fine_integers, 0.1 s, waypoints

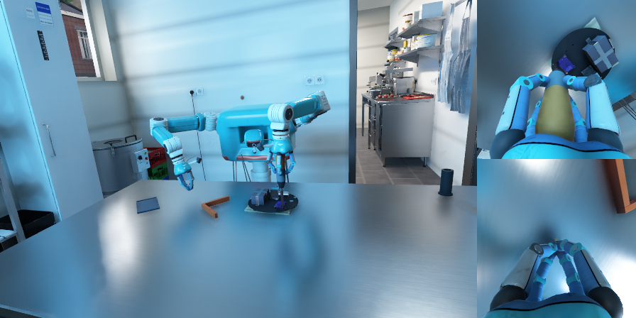R 507 -212 52, 1 28 -96, 94 -33 -9, 0, tips 0 -4 123, 6 0 123, 0 6 124, -7 0 124. L 615 251 171, -2 -4 -100, 0 -100 4, 27, tips 0 22 122, 19 0 122, 0 -18 122, -18 0 122. Base. Camera 1597 447 483, -91 -33 -24, -32 94 -9
50688,-21171,5226,-23803,-16647,-2495,0,0,-406,12294,557,0,12308,0,589,12426,-691,0,12353,61539,25098,17106,30967,44,-264,2656,0,2217,12171,1916,0,12167,0,-1779,12173,-1828,0,12219,0,0,0

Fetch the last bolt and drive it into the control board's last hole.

49498,-18741,5151,-23656,-15719,-2688,0,0,973,11430,-1459,0,10941,0,-1697,10841,1501,0,10902,61472,25174,16589,30970,40,-314,1169,0,-582,10376,-2283,-400,7962,100,2221,8775,2054,-900,9081,-60,-1,0
